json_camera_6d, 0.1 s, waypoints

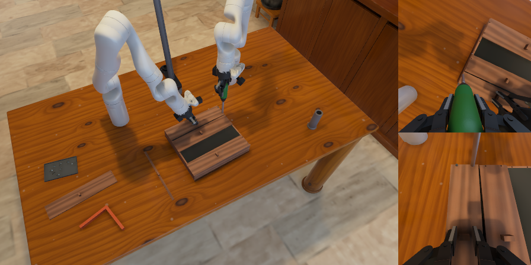R -28 -64 1418, 36 34 87, 52 70 -49, 27. L 112 -197 1341, 1 58 81, -54 69 -48, 38. Camera 1966, 1 -58 -82
{"right": {"position": [-0.028, -0.064, 1.418], "rotation": [0.774, -0.630, -0.069, 0.524, 0.697, -0.491], "gripper": 0.027}, "left": {"position": [0.112, -0.197, 1.341], "rotation": [0.839, 0.436, -0.326, -0.544, 0.686, -0.484], "gripper": 0.038}}

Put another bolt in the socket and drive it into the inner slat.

{"right": {"position": [-0.028, -0.064, 1.418], "rotation": [0.768, -0.636, -0.077, 0.528, 0.697, -0.486], "gripper": 0.027}, "left": {"position": [0.112, -0.192, 1.349], "rotation": [0.839, 0.435, -0.326, -0.544, 0.686, -0.484], "gripper": 0.000}}
